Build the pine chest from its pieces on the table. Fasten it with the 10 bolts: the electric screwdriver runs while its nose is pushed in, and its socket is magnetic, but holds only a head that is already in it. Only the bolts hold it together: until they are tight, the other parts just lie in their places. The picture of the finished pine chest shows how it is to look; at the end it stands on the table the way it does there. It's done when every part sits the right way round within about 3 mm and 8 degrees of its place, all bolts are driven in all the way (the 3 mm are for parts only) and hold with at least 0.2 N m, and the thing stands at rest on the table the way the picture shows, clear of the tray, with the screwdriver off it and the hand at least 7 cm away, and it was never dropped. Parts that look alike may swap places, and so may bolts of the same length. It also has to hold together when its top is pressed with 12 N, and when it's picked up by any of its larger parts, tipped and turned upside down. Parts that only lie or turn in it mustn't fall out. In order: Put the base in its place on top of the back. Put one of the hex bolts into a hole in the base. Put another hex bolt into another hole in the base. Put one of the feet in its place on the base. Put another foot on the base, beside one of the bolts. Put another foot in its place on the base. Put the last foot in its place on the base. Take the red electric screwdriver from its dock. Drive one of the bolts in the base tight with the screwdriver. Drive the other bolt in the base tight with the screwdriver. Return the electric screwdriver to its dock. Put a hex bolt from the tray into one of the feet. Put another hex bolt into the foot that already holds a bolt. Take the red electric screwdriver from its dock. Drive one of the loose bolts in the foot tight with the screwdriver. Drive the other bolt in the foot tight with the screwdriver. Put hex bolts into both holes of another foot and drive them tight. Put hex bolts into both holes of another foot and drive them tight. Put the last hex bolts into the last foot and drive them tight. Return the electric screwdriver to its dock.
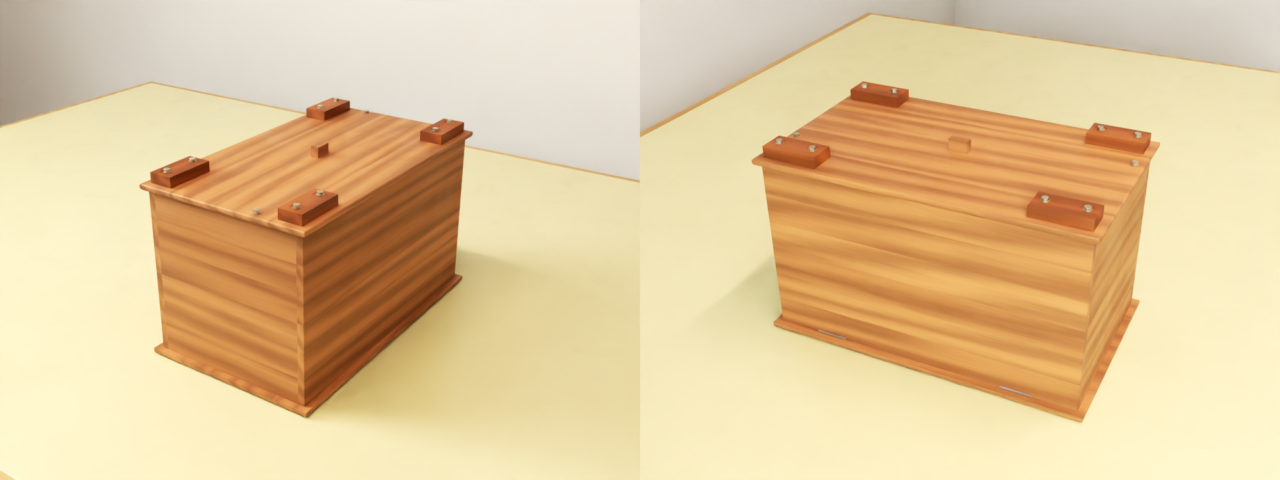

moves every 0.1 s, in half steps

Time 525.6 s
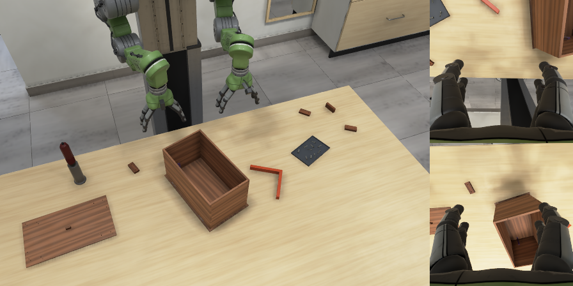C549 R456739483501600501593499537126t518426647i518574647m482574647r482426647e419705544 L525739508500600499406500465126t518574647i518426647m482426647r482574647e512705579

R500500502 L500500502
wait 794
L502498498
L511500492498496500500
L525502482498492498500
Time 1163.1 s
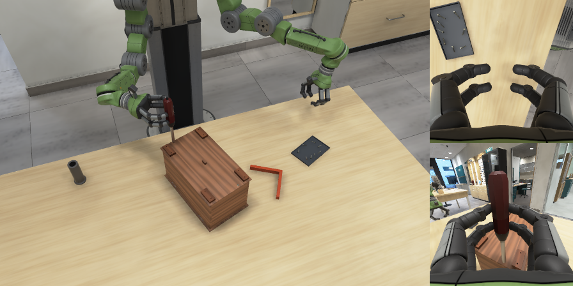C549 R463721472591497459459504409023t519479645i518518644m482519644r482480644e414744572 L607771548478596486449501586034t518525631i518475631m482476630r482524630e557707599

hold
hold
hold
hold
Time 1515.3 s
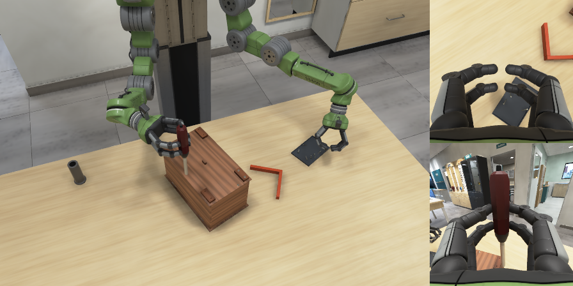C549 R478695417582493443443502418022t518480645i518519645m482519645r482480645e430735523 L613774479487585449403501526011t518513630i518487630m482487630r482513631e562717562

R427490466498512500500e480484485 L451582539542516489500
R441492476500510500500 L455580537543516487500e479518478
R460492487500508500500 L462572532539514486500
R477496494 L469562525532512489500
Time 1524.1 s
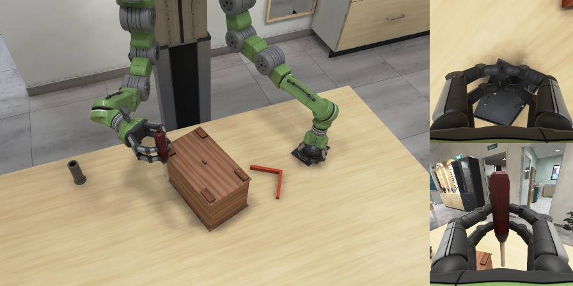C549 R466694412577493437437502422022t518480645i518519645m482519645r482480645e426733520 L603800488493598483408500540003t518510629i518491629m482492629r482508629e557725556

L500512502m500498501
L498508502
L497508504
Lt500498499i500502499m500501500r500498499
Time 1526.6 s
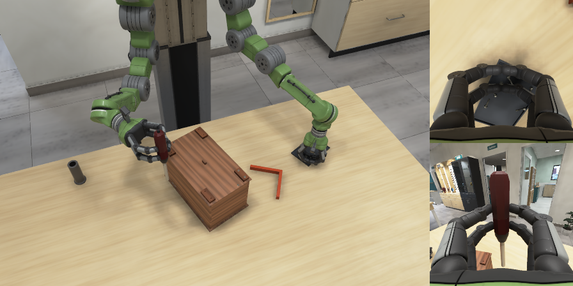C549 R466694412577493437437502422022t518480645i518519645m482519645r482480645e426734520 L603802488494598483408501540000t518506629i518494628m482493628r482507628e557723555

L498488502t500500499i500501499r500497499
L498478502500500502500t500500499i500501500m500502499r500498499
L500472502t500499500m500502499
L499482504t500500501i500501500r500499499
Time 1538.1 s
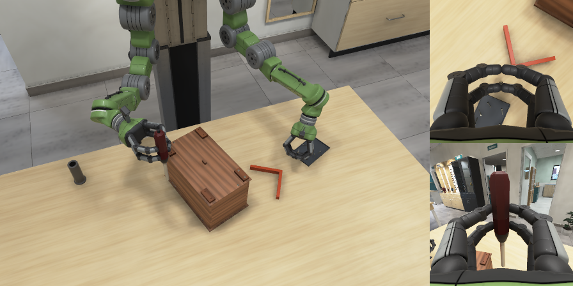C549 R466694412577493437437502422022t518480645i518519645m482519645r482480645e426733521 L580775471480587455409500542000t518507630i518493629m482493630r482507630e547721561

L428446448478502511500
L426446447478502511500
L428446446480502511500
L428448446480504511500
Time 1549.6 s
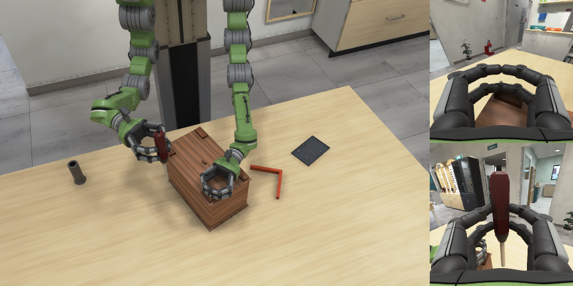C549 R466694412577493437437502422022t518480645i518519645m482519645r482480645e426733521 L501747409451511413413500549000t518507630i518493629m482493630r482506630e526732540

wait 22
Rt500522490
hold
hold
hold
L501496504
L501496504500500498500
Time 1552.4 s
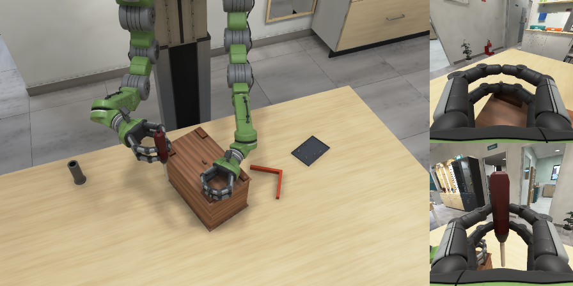C549 R466694412577493437437502422022t518480645i518518645m482519645r482480645e426733521 L501748409451511413413500549000t518507630i518493629m482493630r482506630e526732540

L501496504498500498500
hold
hold
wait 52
L501500504
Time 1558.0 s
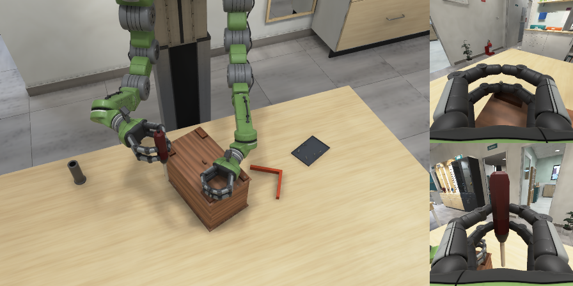C549 R466694412577493437437502422022t518480645i518518645m482519645r482480645e426733521 L501747409452511413413502549000t518507630i518493629m482493630r482506630e526732540

L501504504
hold
hold
hold
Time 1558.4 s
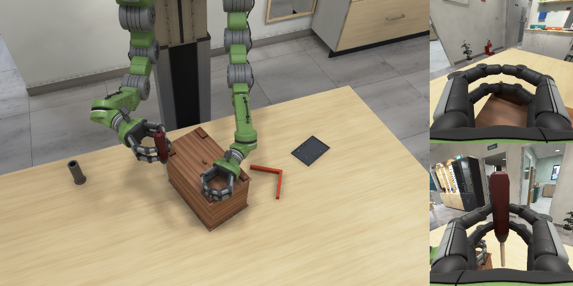C549 R466694412577493437437502422022t518480645i518518645m482519645r482480645e426733521 L501748410452511413413502549000t518507630i518493629m482493630r482506630e526733540

hold
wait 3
Le501508496
hold
hold
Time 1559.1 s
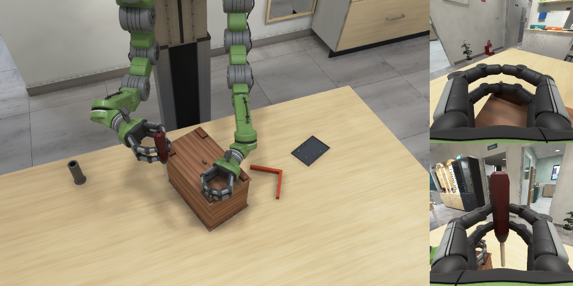C549 R466695412577493437437503422022t518480645i518518645m482519645r482480645e426733521 L501749410452511413413502549000t518507630i518493629m482493630r482506630e526734540

hold
hold
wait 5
L501498504
L501500504
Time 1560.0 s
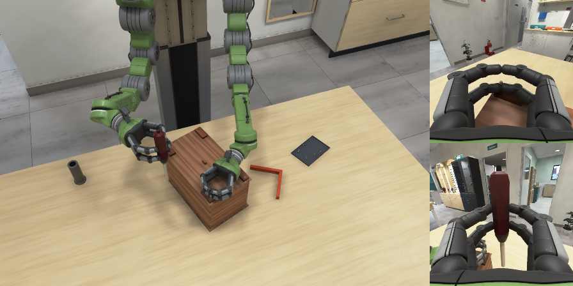C549 R466694412577493437437502422022t518480645i518518645m482519645r482480645e426733521 L501748410451511413413502549000t518507630i518493629m482493630r482506630e526734540

hold
hold
Lt500501500i500499500m500500499r500501499
Lt500505500i500496500m500496500r500505500
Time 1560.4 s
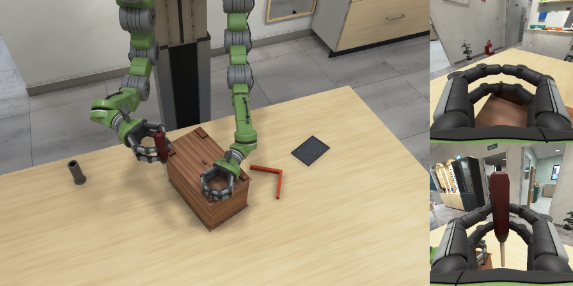C549 R466694412577493437437502422022t518480645i518518645m482519645r482480645e426733521 L501749410452511413413502549000t518508630i518493629m482493629r482507629e526734540

Rt500523490 Lt500507501i500493501m500493501r500507501
Lr500506501
hold
hold
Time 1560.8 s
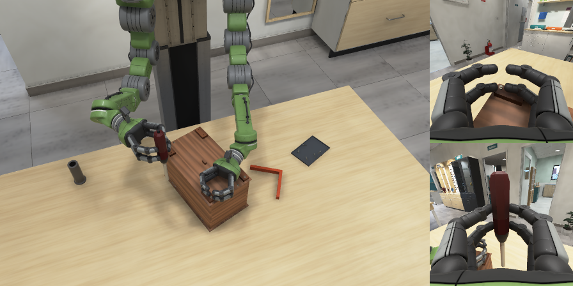C549 R466694412577493437437502422022t518480645i518519645m482519645r482480645e426733521 L501749410452511413413502549011t518514631i518486630m482487631r482513630e526734540

Lr500501500
hold
L501494504
L501490504
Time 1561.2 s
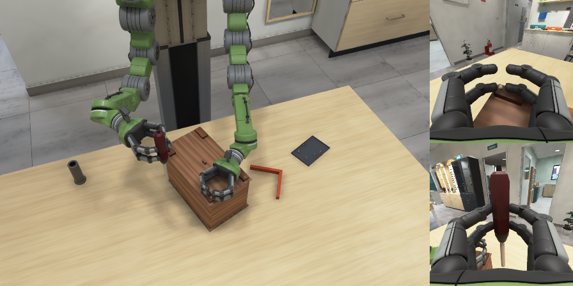C549 R466694412577493437437502422022t518480645i518519645m482519645r482480645e426733521 L501748410452511413413502549012t518514631i518486630m482486631r482514631e526734540

hold
hold
hold
L502496502
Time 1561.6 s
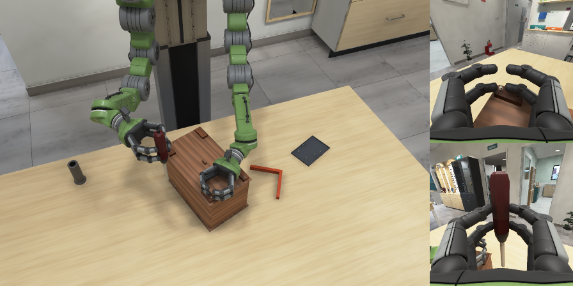C549 R466694412577493437437502422022t518480645i518519645m482519645r482480645e426733521 L501748410452511413413502549012t518514631i518486630m482486631r482514631e526734540

Le501514496
Re500500498
hold
hold
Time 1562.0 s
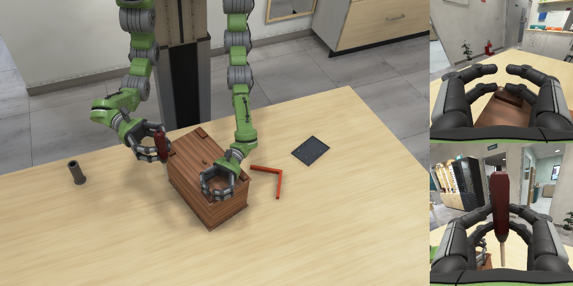C549 R466694412577493437437502422022t518480645i518519645m482519645r482480645e426733521 L501747409451511413413502549012t518514631i518486630m482486631r482514631e526735540

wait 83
Rt500523489
hold
hold
hold
hold
hold
hold
hold
hold
hold
hold
hold
hold
hold
hold
hold
hold
hold
hold
hold
hold
hold
hold
hold
hold
hold
hold
hold
hold
hold
hold
hold
hold
hold
hold
hold
hold
hold
hold
hold
hold
hold
hold
hold
hold
L501492506
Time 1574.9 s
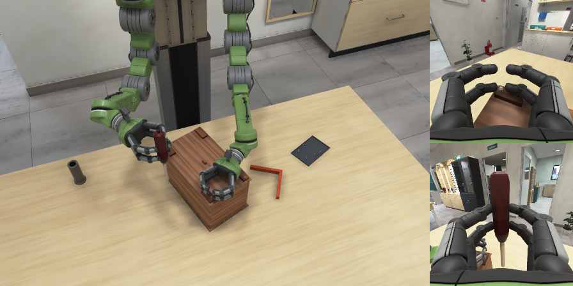C549 R466694412577493437437502422022t518480645i518519645m482519645r482480645e426733521 L501748410452511413413502549012t518514631i518486630m482486631r482514631e526735540

L503486509
L511472518502498498500e502502512
L522458528505496497500
L536452538511494494500
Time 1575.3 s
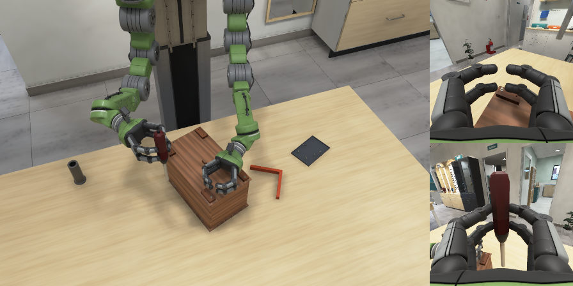C549 R466694412577493437437503422022t518480645i518519645m482519645r482480645e426733521 L504742413453514413412502547012t518514631i518486630m482486631r482514631e527735544

L551456549517490493500
L564470557524486490500
L571488562529484486500
L577504563531484487500
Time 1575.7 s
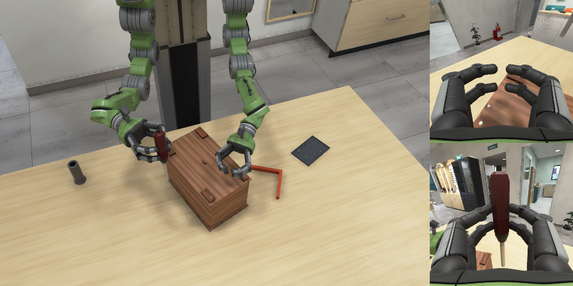C549 R466694412578493437437502422022t518480645i518519645m482519645r482480645e426733521 L518737425464533412408502538012t518514631i518486630m482486631r482514631e528731553

L577514563530486489500
L577522561530486491500
L579528562528488492500t500499500i500501500r500499500
L579534564526488492500
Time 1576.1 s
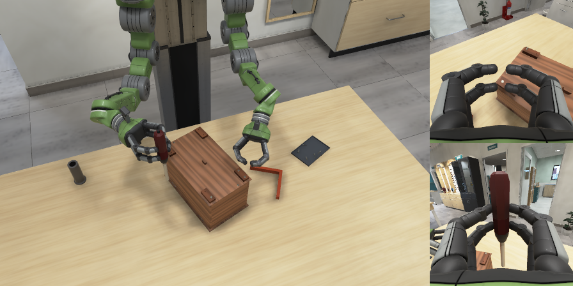C549 R466694412577493437437502422022t518480645i518519645m482519645r482480645e426733521 L534743437475551418404501530011t518514631i518487630m482486631r482514630e531729560

L579538564525490494500
L575542561523490494500
L575546561523490494500
L573548559523490494500
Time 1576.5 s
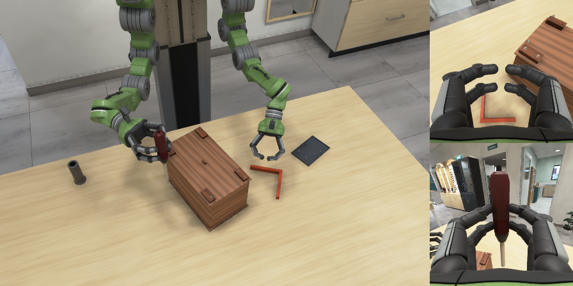C549 R466694412577493437437502422022t518480645i518519645m482519645r482480645e426733521 L548751448483563425403501523010t518513631i518487630m482486631r482513630e533728566

L572548554523490496500
L570552554525490496500
L570550556525488496500
L570548556523488496500
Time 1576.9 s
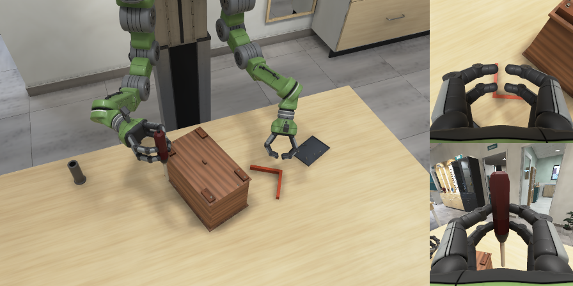C549 R466694412577493437437502422022t518480645i518519645m482519645r482480645e426733521 L565763461491577437401501515010t518513631i518487630m482486631r482513630e536728568

L570548554523490498500e519506497
L568550554525490498500
L564552553525488498500
L563554551527488498500
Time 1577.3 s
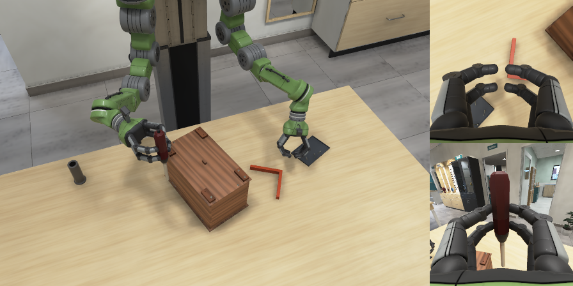C549 R466694412577493437437502422022t518480645i518519645m482519645r482480645e426734520 L580774472496587450400500507010t518513631i518487630m482486631r482513630e540729567

L565556551529488499500
L567558549531486499500
L567560547533484499500
L562556543531484499500
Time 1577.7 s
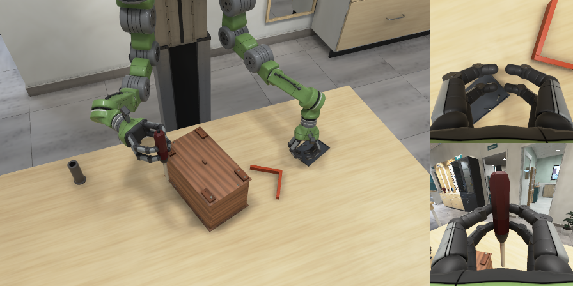C549 R466694412577493437437502422022t518480645i518519645m482519645r482480645e426734520 L592786480500595468400499498010t518513631i518487630m482486631r482513630e546727563

L551550537526486500500
L534538526518490501500
L519524517510494500500
L509510510504496499500
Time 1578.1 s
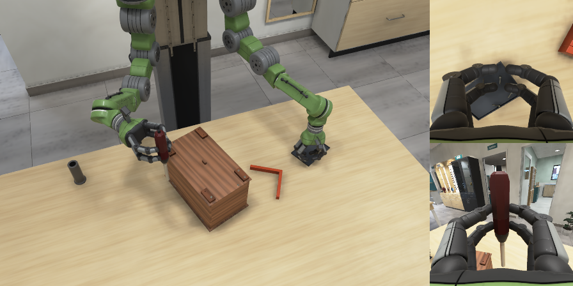C549 R467694412577493437437502422022t518480645i518519645m482519645r482480645e426734520 L600795486501598482400499491010t518513631i518487630m482486631r482513630e552726558

L503502505
hold
hold
hold
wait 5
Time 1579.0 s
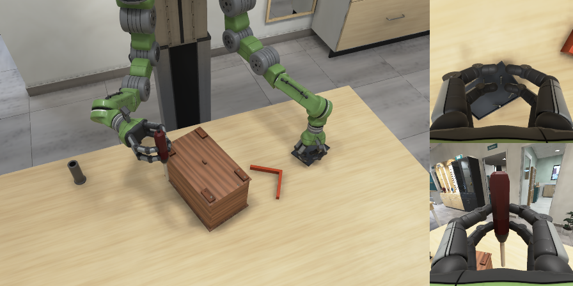C549 R466694412577493437437502422022t518480645i518519645m482519645r482480645e426734520 L601795486502598482401500490010t518513631i518487630m482486631r482513630e552726558

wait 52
L500502502
L500506502
L500514502
L500520502
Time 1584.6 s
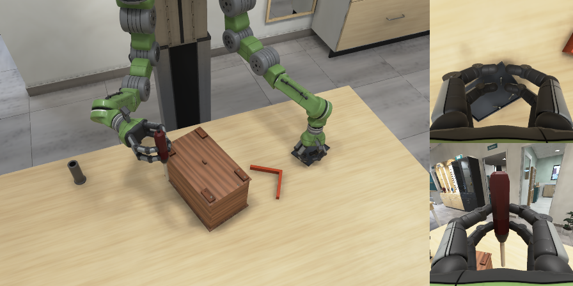C549 R466694412577493437437502422022t518480645i518519645m482519645r482480645e426734520 L601797486501598482401500490010t518513631i518487630m482486631r482513630e552727558

L500522502500500498500
L500520502
L500514502
L497512504
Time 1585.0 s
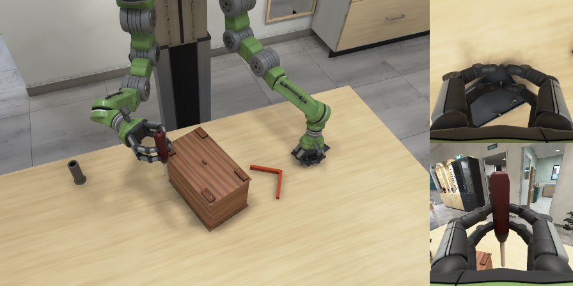C549 R466694412577493437437502422022t518480645i518519645m482519645r482480645e426734520 L601801486502598483401500490010t518513631i518487630m482486631r482513630e552729557

L500508502
L500506502
Lt500499499i500501499m500501500r500499500
L497506504t500497498i500505498m500504498r500496498
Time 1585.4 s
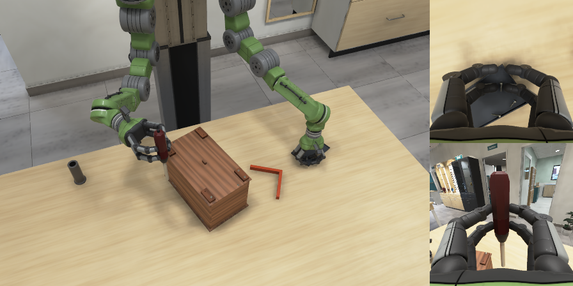C549 R466694412577493437437502422022t518480645i518519645m482519645r482480645e426734520 L601802486502598482401501490010t518513631i518487630m482487630r482513630e552729557

Lt500495497i500507496m500506497r500494497
Li500507497m500507497r500493497
Lt500497499i500505498
L501504504t500497500m500504499r500495499
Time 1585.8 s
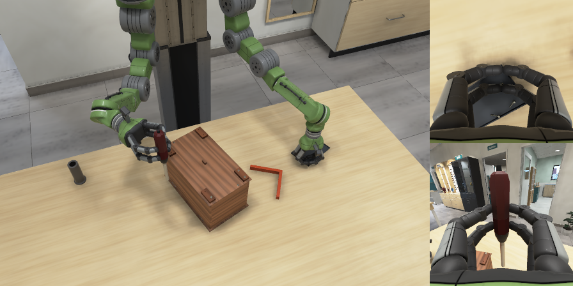C549 R466694412577493437437502422022t518480645i518519645m482519645r482480645e426734520 L600802486502598482401500490000t518508628i518494627m482493627r482508627e552729557

Lt500498500i500501500m500502500r500497500
Li500502499m500503499r500496499
Lt500498499i500503499
Lt500497499i500504499m500504498r500494498
Lt500498499i500503499m500503499r500495499
Lt500497499i500504499m500504499r500494499
Lm500505498r500494498
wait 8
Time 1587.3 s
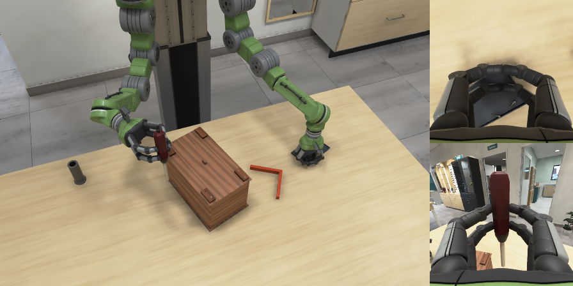C549 R466694412577493437437502422022t518480645i518519645m482519645r482480645e426734520 L601802486502598482401500490000t518507629i518495628m482493629r482508629e552729557

Le505470495
Re500500498
Le502486498
hold
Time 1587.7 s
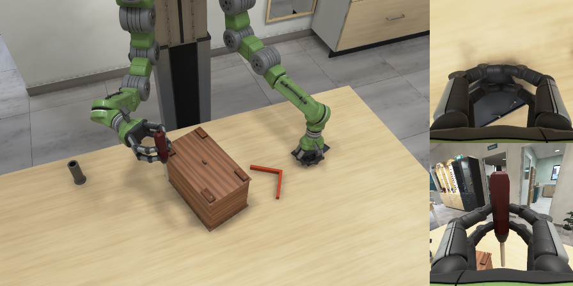C549 R466695412577493437437503422022t518480645i518519645m482519645r482480645e426734521 L601802486502598482401500490000t518507629i518495628m482493629r482507629e553725556

L499502504t500498499i500503498m500503498r500496498
L499494504t500499499i500502499r500496499
L500484502i500501499m500502499r500497499
L500476502r500498499
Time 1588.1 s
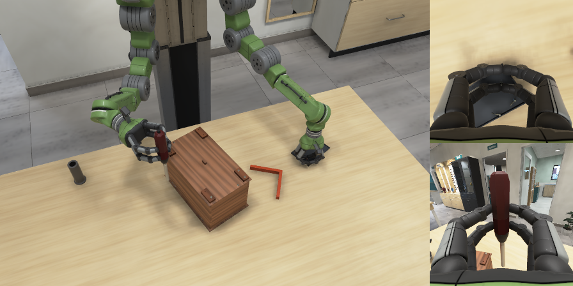C549 R467694412577493437437502422022t518480645i518519645m482519645r482480645e426733521 L601801486502598483401500490000t518507629i518494629m482493629r482507629e553724557

L498476502t500499500i500501500m500501499
L498484502i500501500
Lr500499499
Li500501500
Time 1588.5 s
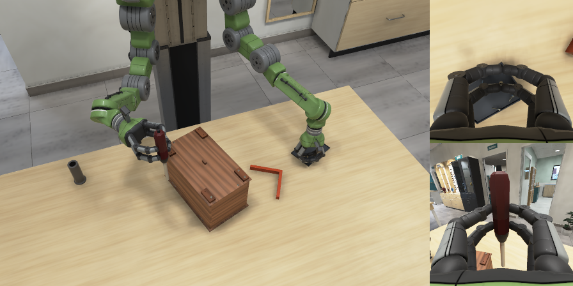C549 R466694412577493437437502422022t518480645i518519645m482519645r482480645e426733521 L601798486502598482401501490000t518507630i518494629m482493629r482507629e552723557

Lm500501500
Li500502500m500502500r500498500
hold
Lt500498499i500502499
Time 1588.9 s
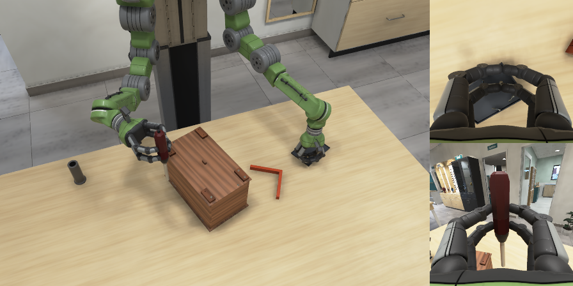C549 R466694412577493437437502422022t518480645i518519645m482519645r482480645e426733521 L601798486502598482401501490000t518507630i518494630m482493630r482507630e552723557

Lm500502499
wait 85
L498494502498502500500
L494486499498504502500
L485474493491508505500e495506507
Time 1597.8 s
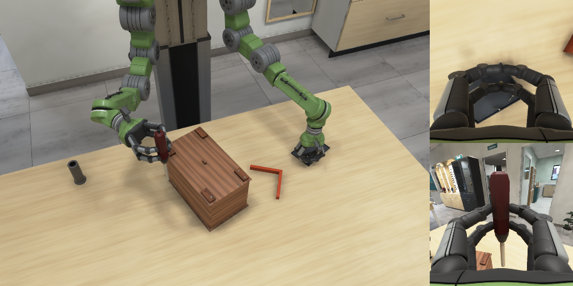C549 R466694412577493437437502422022t518480645i518519645m482519645r482480645e426733521 L600797486502598482400500491000t518507630i518494629m482493630r482507630e552723557

L472462485485514506500r500498499
L457452477476520508500
L445442465470526511500
L435442461469526513500
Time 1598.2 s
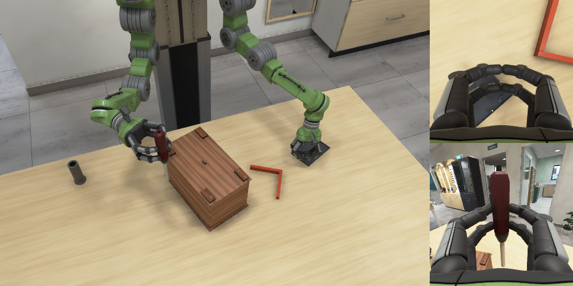C549 R466694412577493437437502422022t518480645i518519645m482519645r482480645e426734520 L594789481495595470400495502000t518507630i518494629m482493630r482507630e548724562

L430442456470526511500
L429442454472524512500
L429442454474520510500
L429440454474518510500
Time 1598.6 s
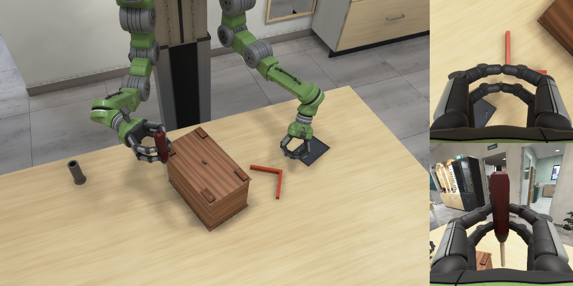C549 R466694412577493437437502422022t518480645i518519645m482519645r482480645e426734520 L577775470480585451403490523000t518507630i518494629m482493630r482507630e545723564

L427444454476518510500
L429444450476516508500
L429450450478514509500
L425450453478514509500
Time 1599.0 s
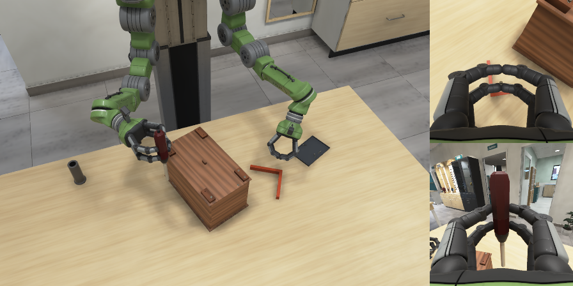C549 R466694412577493437437502422022t518480645i518519645m482519645r482480645e426734520 L563765461470576442407490534000t518507630i518494629m482493630r482507630e541722563

L422450455478514509500
L424450455478512509500
L423452451478512509500
L423452449476512508500
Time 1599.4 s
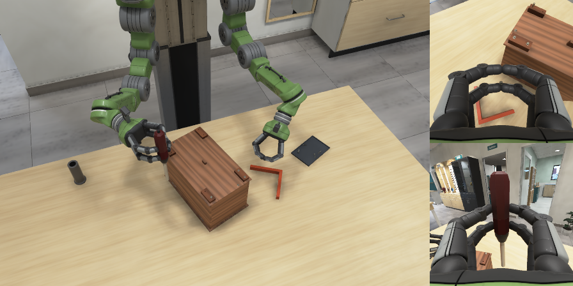C549 R466694412577493437437502422022t518480645i518519645m482519645r482480645e426734520 L545753449459564434411491546000t518507630i518494629m482493630r482507630e538722560

L425454449476510508500
Rm499466482 L427456452478510509500
Rm499466482 L425458451478510509500
Rm499466482r499534482 L425462451476508508500
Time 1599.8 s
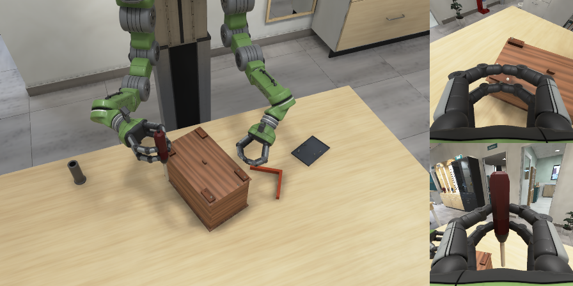C549 R466694412577493437437502422022t518480645i518519645m482519645r482480645e426734520 L529744438451550429416493553000t518507630i518494629m482493630r482507630e535722555

Rm499466482r499534482 L423466449476508510500
Ri499466482m499466482r499534482 L421470449476508510500
Ri499466482m499466482 L419476448474508512500
Ri499466482m499466482 L421490451471506514500
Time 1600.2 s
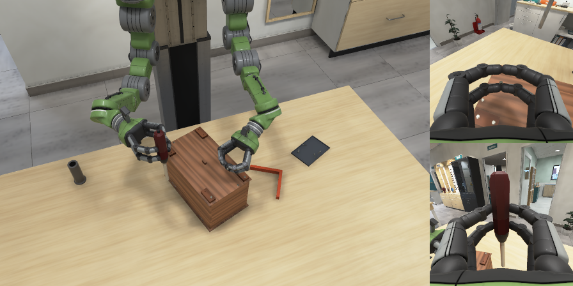C549 R466694412577493437437502422022t518480645i518519645m482519645r482480645e426734520 L512737427443534425420497560000t518507630i518494629m482493630r482507630e532723549

Ri499466482m499466482 L427504452471506514500
Ri499466482m499466482 L438520459473504514500
Ri499466482m499466482 L452534470478502513500
Ri499466482m499466482 L468536483485502508500
